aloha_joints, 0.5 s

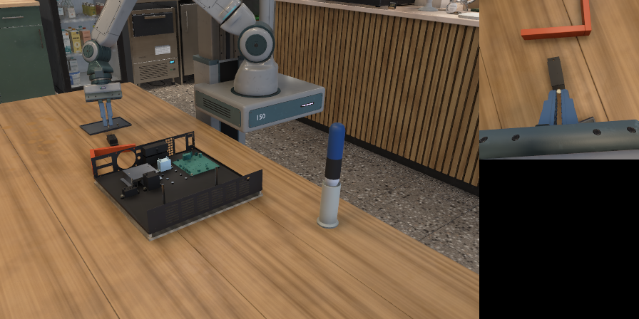R joints 130 45 6 105 29 44 -134, -141 -439 813, 41 -12 -90, -26 -97 1, 6. Torso joints 500. Base. Camera 1146 -868 1304, -72 54 -43, 59 81 0
[2.265, 0.777, 0.104, 1.825, 0.506, 0.768, -2.332, 0.06, 0.500, 0.000, 0.000, 0.000]

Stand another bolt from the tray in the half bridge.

[2.295, 0.837, 0.137, 1.781, 0.487, 0.814, -2.418, 0.00, 0.500, 0.000, 0.000, 0.000]
